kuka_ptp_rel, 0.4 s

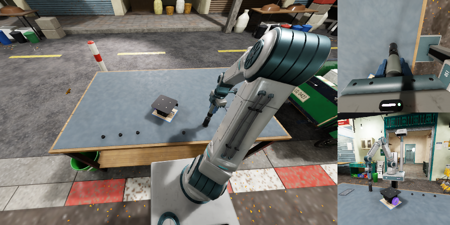R joints 39 20 14 117 -6 44 -115, 444 -192 192, -1 1 -100, -100 -7 1, 36. Torso joints 511. Base. Camera -1 142 757, 62 -6 -78, -10 -99 0

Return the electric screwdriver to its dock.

PTP_REL {A1 -0.09, A2 0.45, A3 -0.07, A4 -0.06, A5 -0.16, A6 -0.37, A7 0.13}
GRIP(25.9)
